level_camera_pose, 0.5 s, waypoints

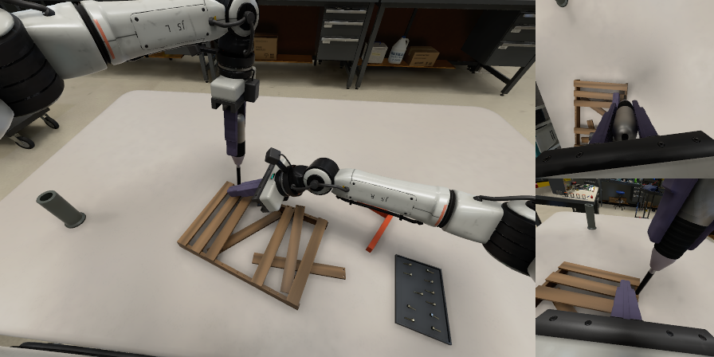R -94 463 370, -78 56 29, 35 -1 94, 0. L -78 336 412, -10 99 -8, 24 10 97, 36. Base. Head 6 48. Camera 510, 0 74 67, 100 0 0
R477616343422556529535499594000 L480584353490599492524510597036 B500500500 E500500

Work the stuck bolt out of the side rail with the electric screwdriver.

R477619342424558528535500594000 L480585353490599490524512596026
